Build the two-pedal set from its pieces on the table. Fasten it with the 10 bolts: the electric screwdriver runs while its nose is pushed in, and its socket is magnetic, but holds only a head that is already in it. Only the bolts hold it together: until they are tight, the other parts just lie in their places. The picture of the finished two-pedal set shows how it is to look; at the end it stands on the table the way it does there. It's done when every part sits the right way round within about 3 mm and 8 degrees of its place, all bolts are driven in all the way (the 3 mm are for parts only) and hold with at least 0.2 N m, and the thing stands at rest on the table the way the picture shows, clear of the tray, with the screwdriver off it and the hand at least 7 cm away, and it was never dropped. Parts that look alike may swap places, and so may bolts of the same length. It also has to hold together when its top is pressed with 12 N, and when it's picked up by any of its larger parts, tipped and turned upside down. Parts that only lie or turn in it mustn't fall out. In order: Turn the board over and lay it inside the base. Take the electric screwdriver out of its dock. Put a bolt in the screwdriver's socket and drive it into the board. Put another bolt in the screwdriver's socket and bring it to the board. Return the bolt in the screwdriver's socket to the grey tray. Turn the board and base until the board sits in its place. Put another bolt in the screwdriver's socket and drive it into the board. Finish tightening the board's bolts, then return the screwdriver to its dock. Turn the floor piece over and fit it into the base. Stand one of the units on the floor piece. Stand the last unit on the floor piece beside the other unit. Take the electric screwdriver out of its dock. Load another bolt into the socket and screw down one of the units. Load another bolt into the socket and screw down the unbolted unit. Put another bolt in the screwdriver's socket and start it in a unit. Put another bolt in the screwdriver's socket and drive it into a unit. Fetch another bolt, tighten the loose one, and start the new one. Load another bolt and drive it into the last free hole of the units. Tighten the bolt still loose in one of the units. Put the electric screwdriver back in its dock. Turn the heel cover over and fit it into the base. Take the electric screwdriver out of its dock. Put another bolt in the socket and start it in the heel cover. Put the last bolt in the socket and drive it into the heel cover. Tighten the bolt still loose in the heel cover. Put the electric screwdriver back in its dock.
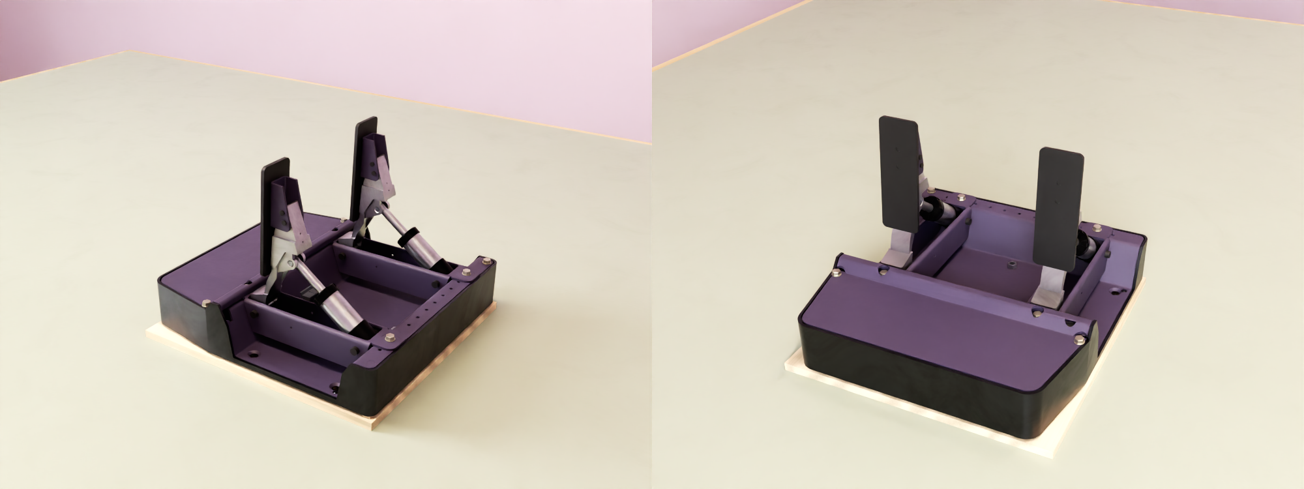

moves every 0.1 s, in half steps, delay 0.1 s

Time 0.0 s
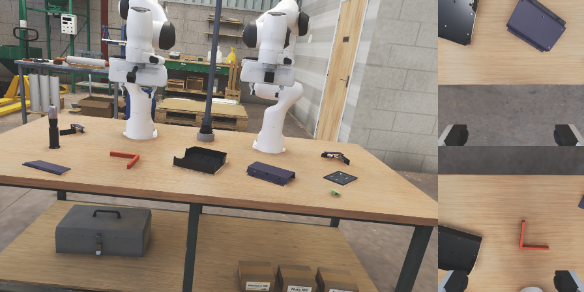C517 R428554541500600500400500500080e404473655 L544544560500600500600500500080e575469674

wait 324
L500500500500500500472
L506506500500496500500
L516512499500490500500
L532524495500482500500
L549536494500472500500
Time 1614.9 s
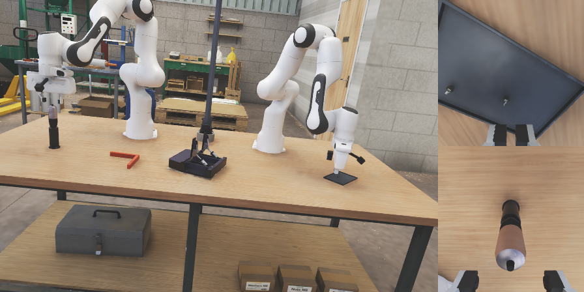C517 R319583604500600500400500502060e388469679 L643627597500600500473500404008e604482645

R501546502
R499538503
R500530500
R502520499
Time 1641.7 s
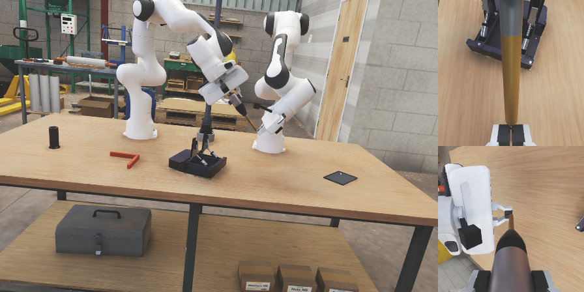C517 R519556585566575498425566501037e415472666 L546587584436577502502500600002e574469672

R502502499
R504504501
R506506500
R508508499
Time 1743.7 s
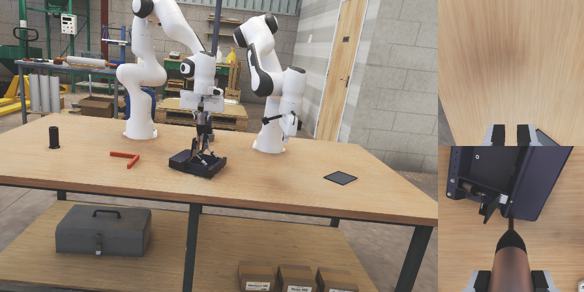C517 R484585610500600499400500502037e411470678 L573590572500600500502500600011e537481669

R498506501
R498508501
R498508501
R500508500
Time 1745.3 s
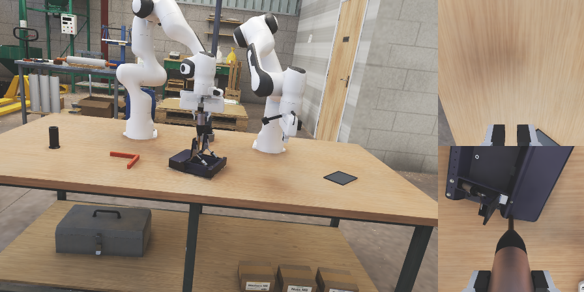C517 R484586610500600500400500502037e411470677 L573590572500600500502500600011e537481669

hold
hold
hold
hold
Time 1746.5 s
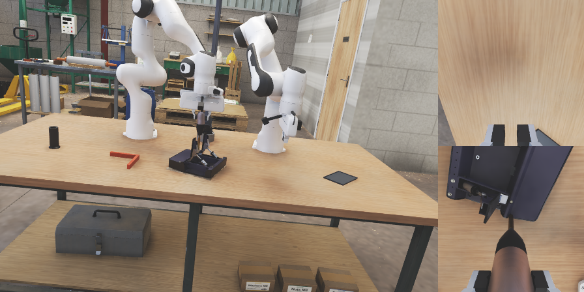C517 R483585610500600499400500502037e411470679 L573590572500600500502500600011e537481669

hold
hold
hold
hold
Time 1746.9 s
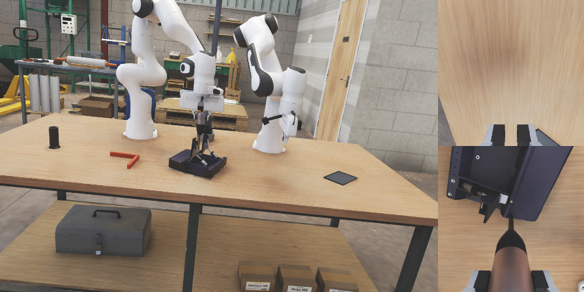C517 R483585610500600499400500502037e411470679 L573590572500600500502500600011e537481669

hold
hold
hold
hold
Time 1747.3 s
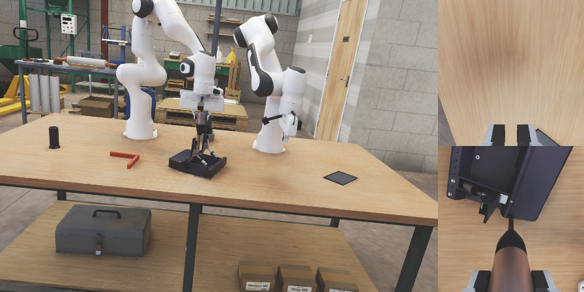C517 R483585610500600499400500502037e411470679 L573590572500600500502500600011e537481669

hold
hold
hold
hold
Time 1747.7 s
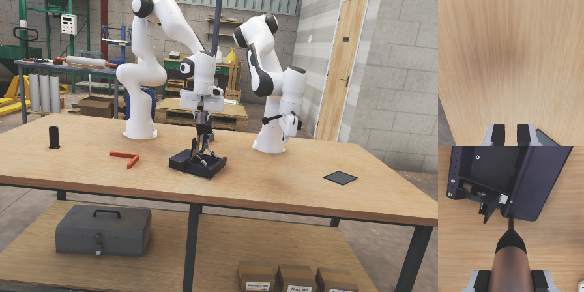C517 R483585610500600499400500502037e411470679 L573590572500600500502500600011e537481669

hold
hold
hold
hold
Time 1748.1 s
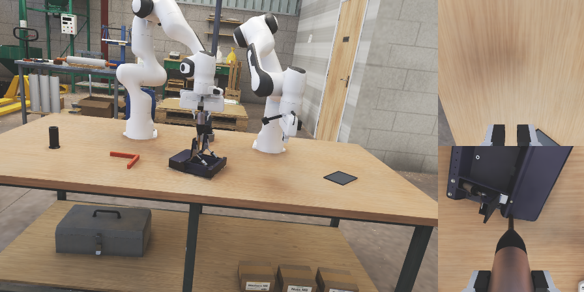C517 R483585610500600499400500502037e411470679 L573590572500600500502500600011e537481669

hold
hold
hold
hold
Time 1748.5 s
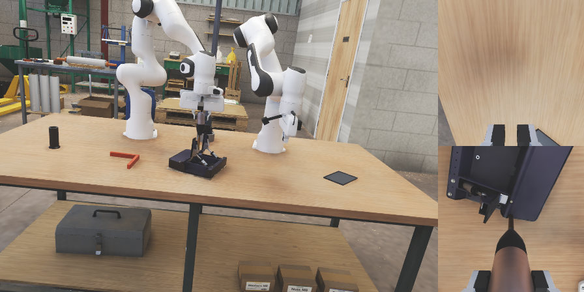C517 R483585610500600499400500502037e411470679 L573590572500600500502500600011e537481669

R500496500
hold
R500490500
R502484499
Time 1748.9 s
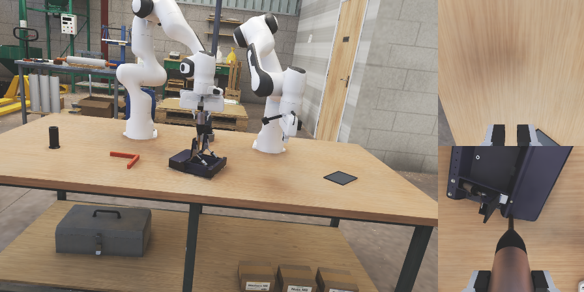C517 R483585610500600499400500502037e411470679 L573590572500600500502500600011e537481669

R501478496
R496476489
R490476476
R484478461
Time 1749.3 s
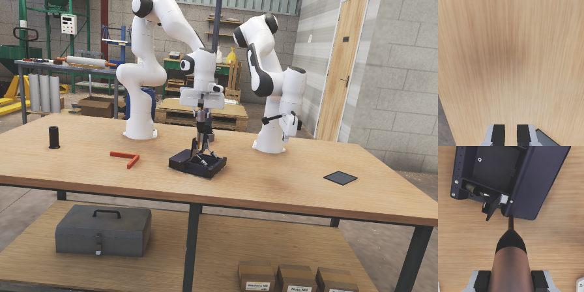C517 R483581609500600499400500502037e410469681 L573590572500600500502500600011e537481669

R479482446
R475486435
R473488429
R471492428
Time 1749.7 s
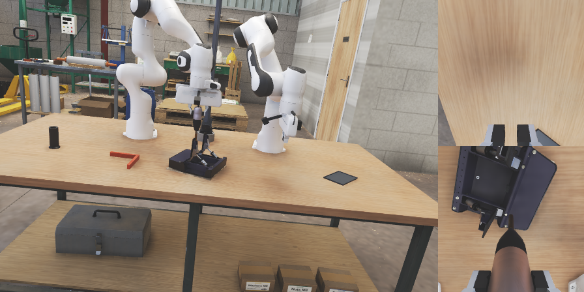C517 R479577599500600499400500501037e410469677 L573590572500600500502500600011e537481669

R471494428
R470496426
R473498429498500501500
R475502435
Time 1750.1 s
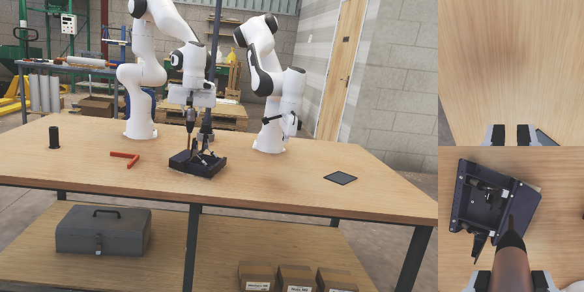C517 R474576585500600499400500502037e410471668 L573590572500600500502500600011e537481669

R479506446
R482508455
R489508470
R495506485
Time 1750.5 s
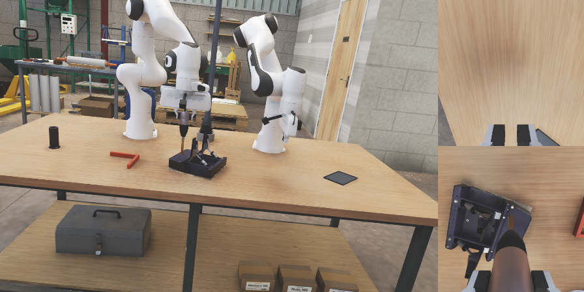C517 R468578570500600499400500502037e410473660 L573590572500600500502500600011e537481669

R498502494
hold
hold
hold
hold
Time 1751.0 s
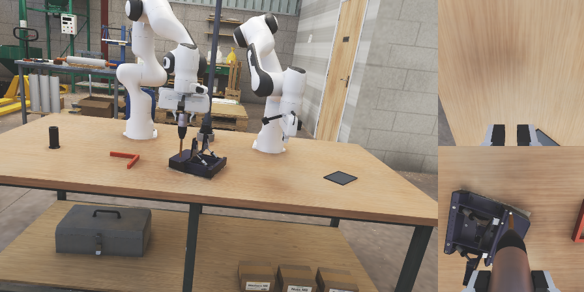C517 R468579568500600499400500502037e411473658 L573590572500600500502500600011e537481669

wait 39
R502500499
R502502499
R500506500
R500510500
R498514501
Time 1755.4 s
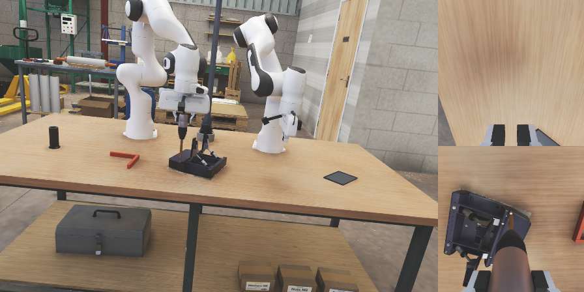C517 R468580568500600499400500501037e411473658 L573590572500600500502500600011e537481669

R499514503
R501512502
R500508500
R500506500
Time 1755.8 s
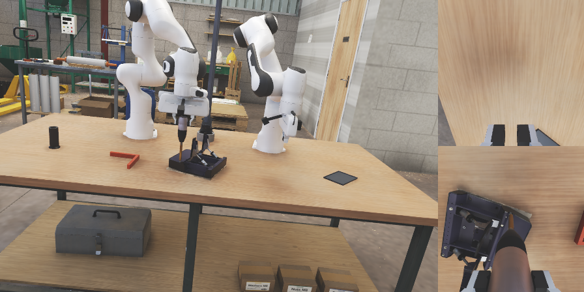C517 R468583569500600499400500501037e411474656 L573590572500600500502500600011e537481669

R500504500
R500506500
R500504500
hold
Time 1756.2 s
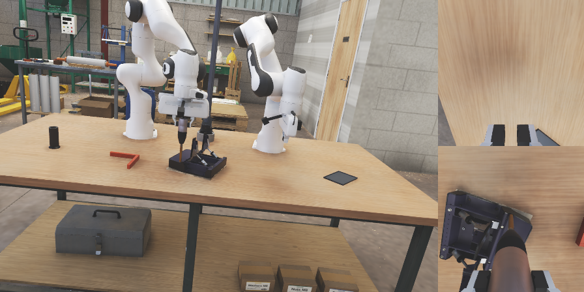C517 R468584568500600499400500501037e411474655 L573590572500600500502500600011e537481669

R501504502
R500506500
hold
R500508500
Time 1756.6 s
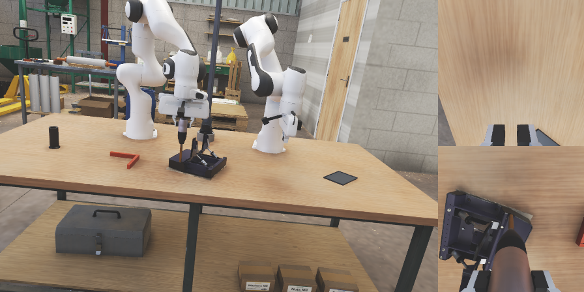C517 R468585568500600498400500502037e411474655 L573590572500600500502500600011e537481669

hold
R500510500
R498510501
R498510501
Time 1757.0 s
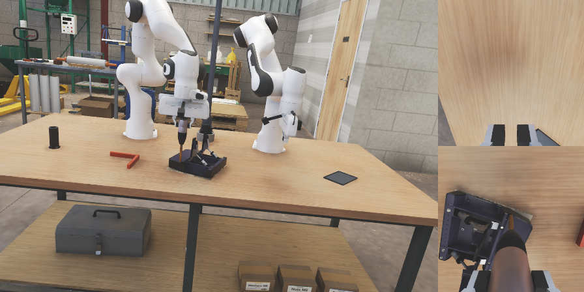C517 R468585568499600499400499501037e411474655 L573590572500600500502500600011e537481669

R498510501
hold
hold
R501508502
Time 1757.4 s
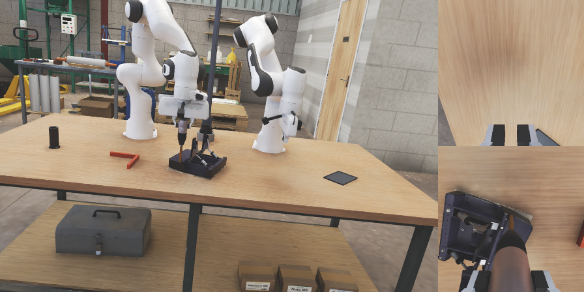C517 R468585568500600499400500501037e411475654 L573590572500600500502500600011e537481669

hold
hold
R498508501
hold
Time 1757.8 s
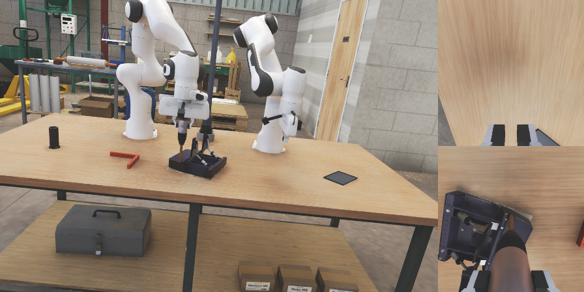C517 R468585568499600499400499502037e411475654 L573590572500600500502500600011e537481669

hold
hold
hold
hold
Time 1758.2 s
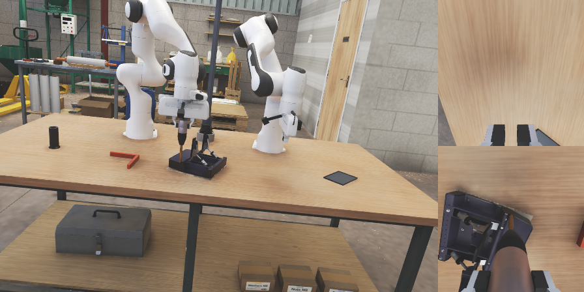C517 R468585568500600499400500501037e411475654 L573590572500600500502500600011e537481669

hold
hold
hold
hold
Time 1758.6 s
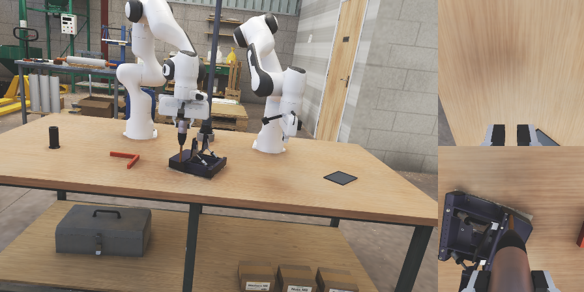C517 R468585568500600499400500501037e411475654 L573590572500600500502500600011e537481669

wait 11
R500506500
R500504500
R500502500
R498498501
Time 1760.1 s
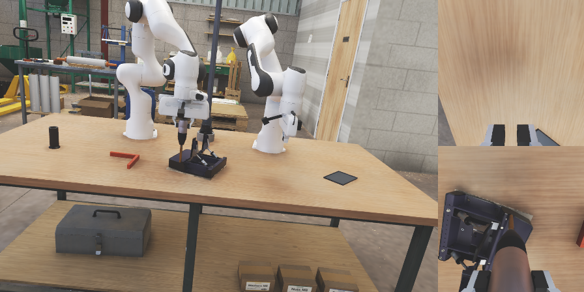C517 R468585568500600499400500501037e411475654 L573590572500600500502500600011e537481669

R498498501
R500498500
hold
hold
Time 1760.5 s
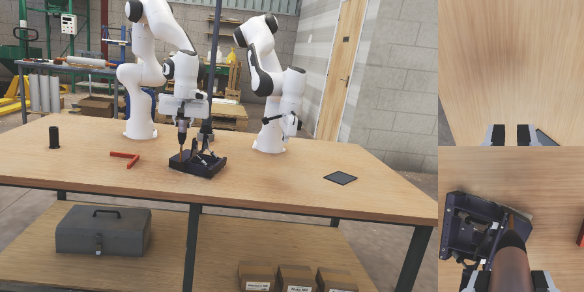C517 R468585568500600499400500502037e411474655 L573590572500600500502500600011e537481669

R500496500
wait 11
R500494500
R500488500
R500484500
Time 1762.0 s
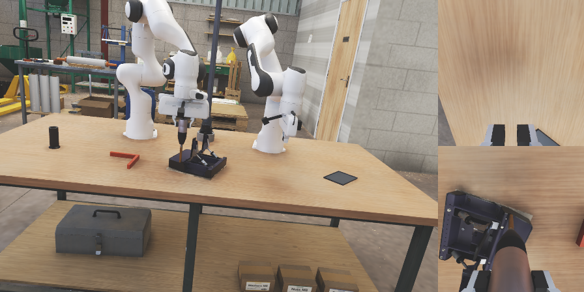C517 R468585568500600499400500502037e411474655 L573590572500600500502500600011e537481669

R500476500
R500468500
R500460500
R500460500
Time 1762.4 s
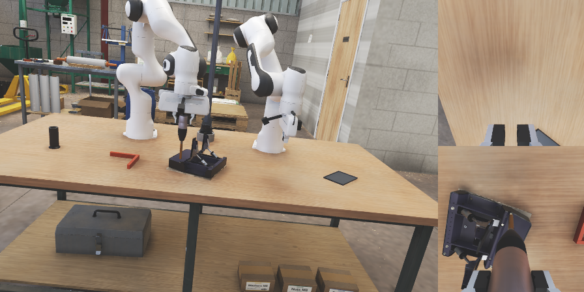C517 R468580568500600498400500502037e411473658 L573590572500600500502500600011e537481669

R500466500
R500476500
R500488500
hold
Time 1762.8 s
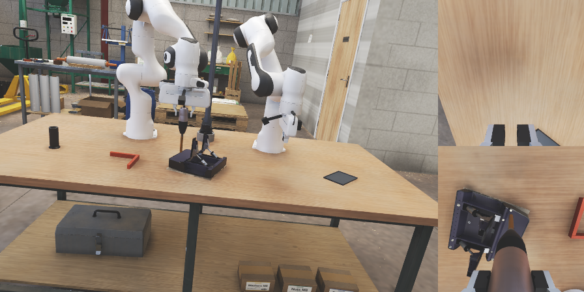C517 R468573568500600498400500501037e410472661 L573590572500600500502500600011e537481669

hold
R500498500
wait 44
R495494504
R489490510
R480484522
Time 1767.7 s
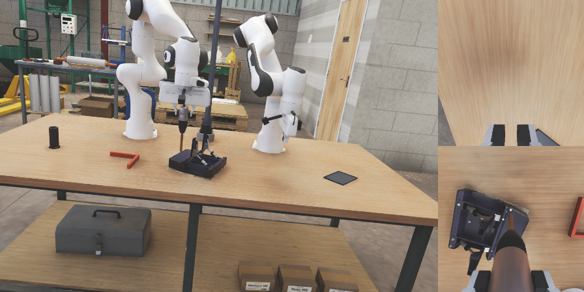C517 R467573569500600499400500501037e410472662 L573590572500600500502500600011e537481669

R472482535
R464480549
R461482558
R462486566
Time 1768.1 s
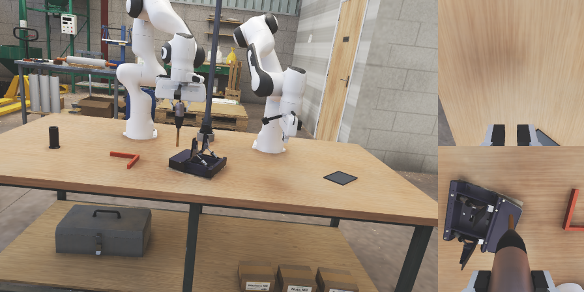C517 R462569576500600498400500501037e408470672 L573590572500600500502500600011e537481669

R463490570
R464494572
R466494573503500501500
R471494567
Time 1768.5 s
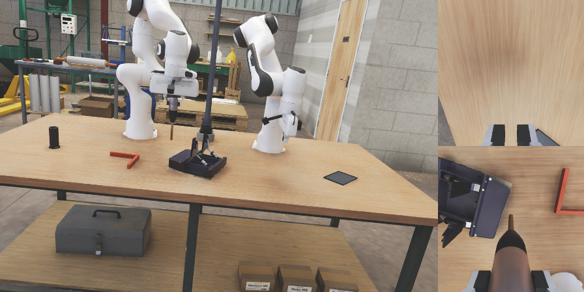C517 R453568590500600498400500502037e404469689 L573590572500600500502500600011e537481669

R475494557
R481496543
R488498527
R494498513
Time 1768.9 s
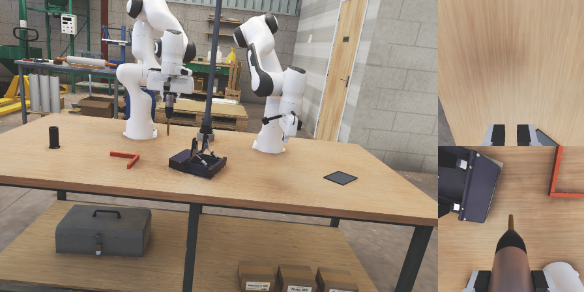C517 R448567603500600499400500502037e399471703 L573590572500600500502500600011e537481669

hold
hold
hold
hold
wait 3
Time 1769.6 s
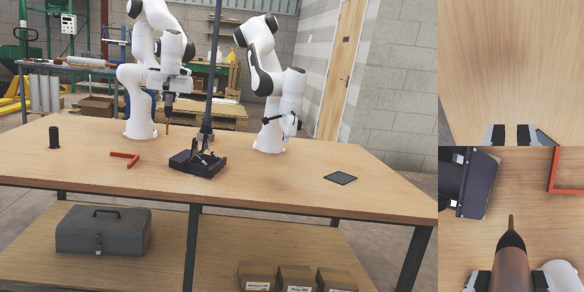C517 R447567604500600499400500502037e399472705 L573590572500600500502500600011e537481669

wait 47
R496498499 L500500500500500500540
R485498494 L500500500500500500540
R469496485 L500500500500500500540
R448494473 L500498500500500500540
R429494467 L500498500500500500535
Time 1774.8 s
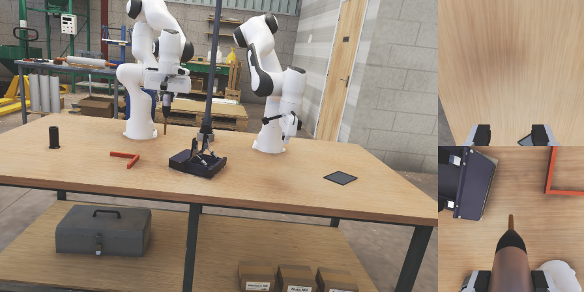C517 R444567603500600499400500501037e398472705 L573590572500600500502500600045e537481669

R416494466
R408492466
R402492468
R401494471
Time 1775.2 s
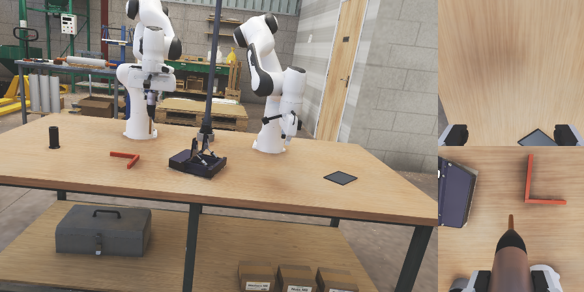C517 R427566595500600499400500501037e398471704 L573589572500600500502500600080e537481669

R398494474
R399494478
R399490482
R398488487
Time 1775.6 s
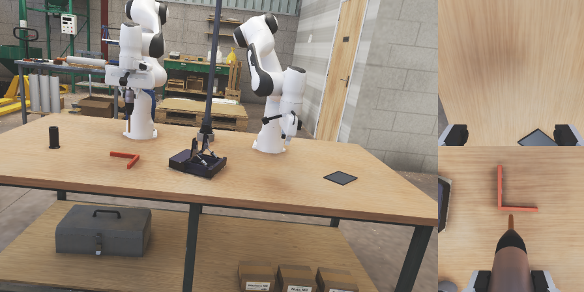C517 R405565590500600499400500501037e398471702 L573589572500600500502500600080e537481669

R397490491
R397494496
R394494501
R394492507
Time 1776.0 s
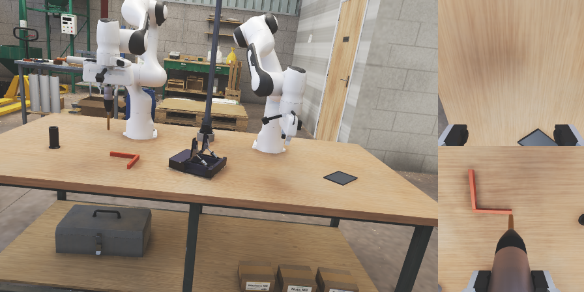C517 R384563588500600499400500501037e397470700 L573589572500600500502500600080e537481669

R395492509
R396492511
R395494515
R397496519
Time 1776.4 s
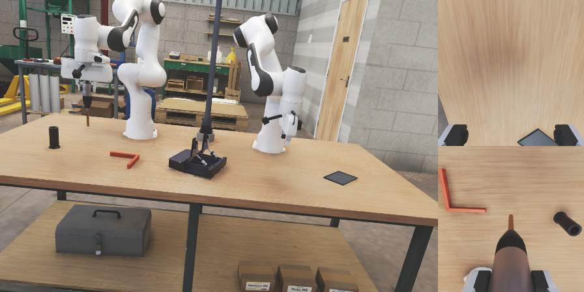C517 R361562589500600499400500501037e395470697 L573589572500600500502500600080e537481669

R400498524
R402498530
R404500535
R410506540
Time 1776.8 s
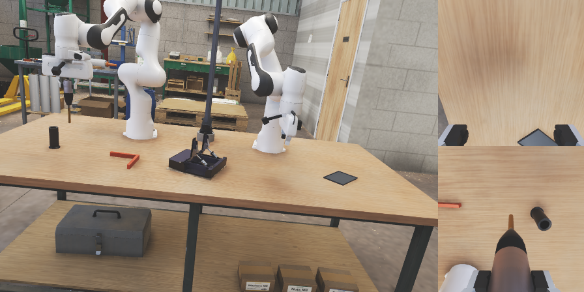C517 R340562594500600499400500501037e393470694 L573589572500600500502500600080e537481669

R420516538
R435526533
R457544521
R477560512
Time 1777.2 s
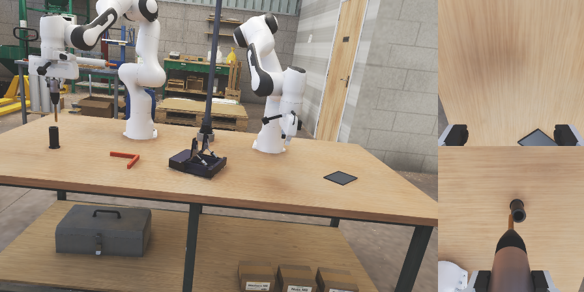C517 R322565602500600499400500501037e390469690 L573589572500600500502500600080e537481669

R492572507
R499574503
R503574501
R502564499
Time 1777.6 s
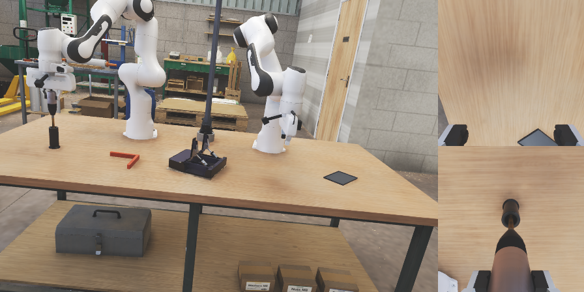C517 R319580604500600500400500502037e387469682 L573589572500600500502500600080e537481669

R502550499
R502536499
R502524499
R500514500
